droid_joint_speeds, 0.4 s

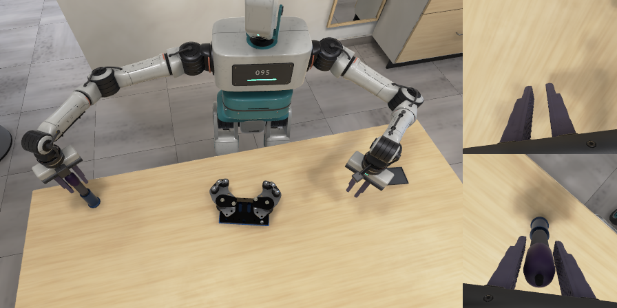R joints 78 76 -67 57 -98 97 -61, 412 -661 156, 0 0 -100, -65 76 0, 44. L joints 71 54 -61 99 81 -104 -5, 473 309 149, 0 0 -100, -71 -71 0, 20. Torso joints 326. Base. Camera 926 -127 1114, -54 1 -84, 4 100 -1

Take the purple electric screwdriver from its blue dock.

[-0.04, -0.01, -0.01, -0.02, 0.02, -0.05, 0.00, 0.97, 0.00, 0.00, 0.00, 0.00, 0.00, 0.00, 0.00, 0.84, 0.000, 0.000, 0.000, 0.000]
